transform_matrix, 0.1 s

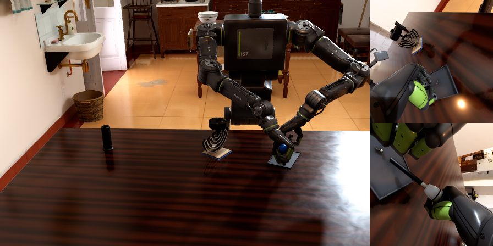R 623 76 52, 45 -21 -87, 15 98 -16, 0, tips 35 64 102, 20 37 69, 6 35 69, -9 31 64, -22 30 62. L 450 137 47, 19 7 -98, 18 98 10, 0, tips 17 -36 106, 19 -58 108, 6 -43 74, -10 -40 66, -21 -39 59. Base. Camera 1986 -103 828, -91 -11 -40, -11 99 -4
right matrix: -0.879 0.148 0.453 0.623 0.058 0.976 -0.208 0.076 -0.473 -0.157 -0.867 0.052; gripper: 0.000; thumb: 0.035 0.064 0.102; index: 0.020 0.037 0.069; middle: 0.006 0.035 0.069; ring: -0.009 0.031 0.064; little: -0.022 0.030 0.062
left matrix: -0.966 0.178 0.187 0.450 0.194 0.979 0.069 0.137 -0.171 0.103 -0.980 0.047; gripper: 0.000; thumb: 0.017 -0.036 0.106; index: 0.019 -0.058 0.108; middle: 0.006 -0.043 0.074; ring: -0.010 -0.040 0.066; little: -0.021 -0.039 0.059
base: 0.000 0.000 0.000

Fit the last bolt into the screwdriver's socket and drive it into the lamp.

right matrix: -0.879 0.161 0.448 0.638 0.077 0.977 -0.200 0.068 -0.470 -0.141 -0.871 0.070; thumb: 0.034 0.065 0.102; index: 0.021 0.044 0.057; middle: 0.005 0.046 0.059; ring: -0.010 0.041 0.055; little: -0.021 0.039 0.048
left matrix: -0.987 0.056 0.153 0.452 0.067 0.995 0.070 0.136 -0.149 0.079 -0.986 0.046; middle: 0.006 -0.043 0.073
